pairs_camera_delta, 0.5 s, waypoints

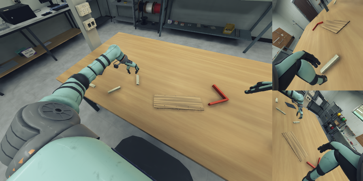R 379 43 283, 7 58 81, -9 -81 58, 81, tips 13 -10 103, 18 89 104, 3 90 105. L -25 -139 730, 6 57 82, -100 7 3, 36, tips 12 -15 105, 18 -63 105, 3 -63 105. Base. Head 30 48. Camera 587, -7 -57 -82

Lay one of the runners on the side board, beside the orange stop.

R: position x=+0 y=+0 z=+0 thumb thumb_x=+0 thumb_y=+0 thumb_z=+0 index index_x=+0 index_y=+0 index_z=+0 middle middle_x=+0 middle_y=+0 middle_z=+0 | L: position x=+38 y=+21 z=+53 rotation rx=+2.0 ry=+1.3 rz=+1.8 grip=+1 thumb thumb_x=+0 thumb_y=+0 thumb_z=-1 index index_x=+0 index_y=+0 index_z=+0 middle middle_x=+0 middle_y=+0 middle_z=+0 | base forward=+0 left=+0 turn_left=+0.0 | head pan=-0.1 tilt=+0.0
